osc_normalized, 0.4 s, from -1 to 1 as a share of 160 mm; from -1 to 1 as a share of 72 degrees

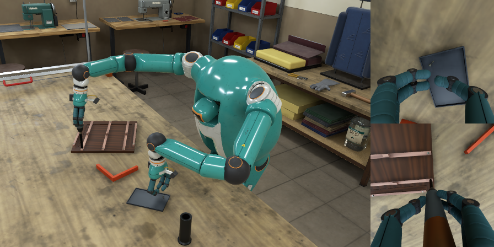R 596 -345 157, 11 0 -99, 49 87 5, 19, tips 0 -19 143, 12 16 145, -12 19 145. L 442 128 33, -8 -4 -100, 90 42 -9, 6, tips 0 12 129, 12 -11 130, -12 -11 131. Base. Camera 951 1044 890, -49 -73 -47, -84 54 5

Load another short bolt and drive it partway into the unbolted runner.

[0.017, -0.007, 0.002, 0.000, 0.000, 0.000, 0.93, 0.000, 0.000, 0.000, 0.000, 0.000, 0.000, 0.000, 0.000, 0.000, 0.000, 0.001, -0.003, 0.000, 0.000, 0.000, 0.90, 0.000, 0.000, 0.000, 0.000, 0.000, 0.000, 0.000, 0.000, 0.000, 0.000, 0.000, 0.000]
